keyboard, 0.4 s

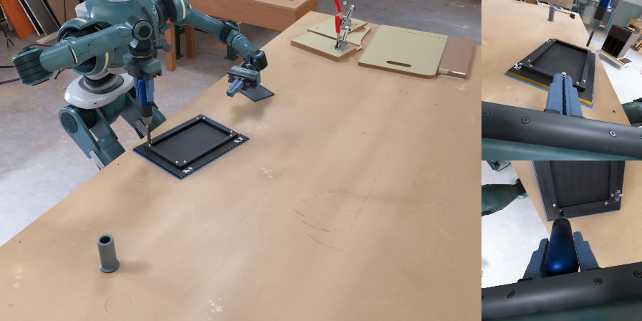R -271 782 1444, 0 100 -1, 78 0 -62, 35. L -16 897 1684, -47 19 -86, -88 0 48, 2. Base. Camera 991, 1 58 82, 100 -2 0

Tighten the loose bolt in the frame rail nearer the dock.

R> a1 f9 w2 x35 L> x2
